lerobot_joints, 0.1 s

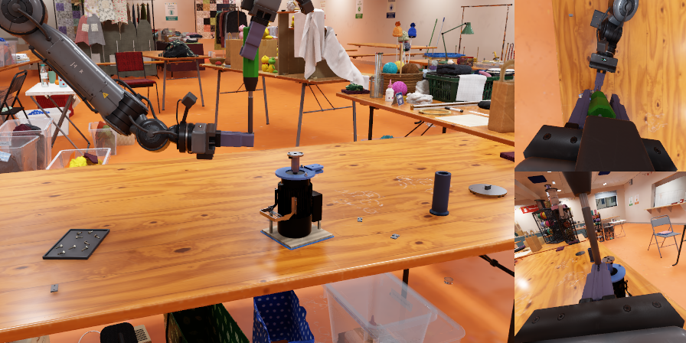R joints -4 34 -71 80 19 36 -161, 251 -14 985, 52 85 -6, 86 -52 0, 1. L joints 74 24 -99 125 -65 -13 67, 252 -13 1175, -17 -31 -93, -88 48 0, 37. Torso joints 716. Base. Camera 1160 -602 1236, -79 53 -29, 56 83 -1
{"right_j1.pos": -4.3, "right_j2.pos": 33.6, "right_j3.pos": -71.2, "right_j4.pos": 80.4, "right_j5.pos": 18.5, "right_j6.pos": 36.1, "right_j7.pos": -161.3, "right_grip.pos": 2, "left_j1.pos": 74.4, "left_j2.pos": 24.1, "left_j3.pos": -98.5, "left_j4.pos": 124.7, "left_j5.pos": -65.5, "left_j6.pos": -12.5, "left_j7.pos": 66.5, "left_grip.pos": 39, "t1.pos": 716.1, "forward.pos": 0.0, "left.pos": 0.0, "turn_left.pos": 0.0}

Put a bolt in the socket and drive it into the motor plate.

{"right_j1.pos": -4.3, "right_j2.pos": 33.6, "right_j3.pos": -71.2, "right_j4.pos": 80.4, "right_j5.pos": 18.6, "right_j6.pos": 36.2, "right_j7.pos": -161.3, "right_grip.pos": 0, "left_j1.pos": 74.5, "left_j2.pos": 24.1, "left_j3.pos": -98.5, "left_j4.pos": 124.8, "left_j5.pos": -65.6, "left_j6.pos": -12.4, "left_j7.pos": 66.6, "left_grip.pos": 28, "t1.pos": 716.2, "forward.pos": 0.1, "left.pos": -0.2, "turn_left.pos": 0.0}
